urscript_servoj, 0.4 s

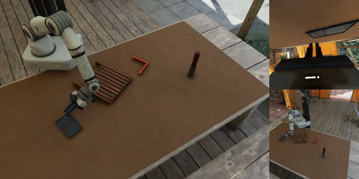R joints -51 55 105 -66 65 -17, 495 243 814, 51 -69 -52, 82 57 6, 10. Torso joints 495. Base. Camera 1133 662 1849, -62 -2 -78, -4 100 1
servoj([-0.8921, 0.9571, 1.8396, -1.1443, 1.1417, -0.2988])
rq_move(232)
set_torso([0.495])
set_base([0.000, 0.000, 0.0000])

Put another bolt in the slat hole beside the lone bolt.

servoj([-0.8752, 1.0153, 1.8110, -1.1657, 1.1390, -0.3283])
set_base([0.000, 0.000, -0.0001])
